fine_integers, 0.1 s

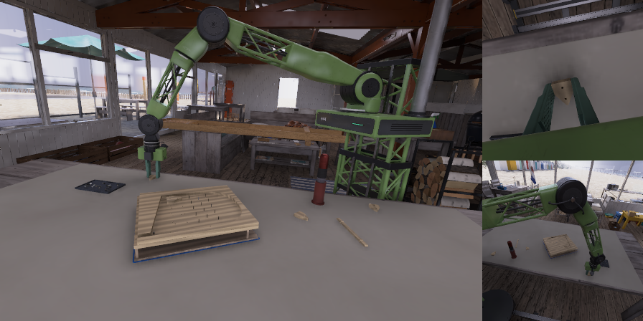R 951 -221 1, 0 -1 -100, -89 45 -1, 31. Base. Camera 955 864 379, -35 -90 -26, -94 35 5
95144,-22070,62,16419,-26777,130,3108,0,0,0

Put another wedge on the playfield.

95119,-21971,662,16420,-26789,155,32,-5,4,-2
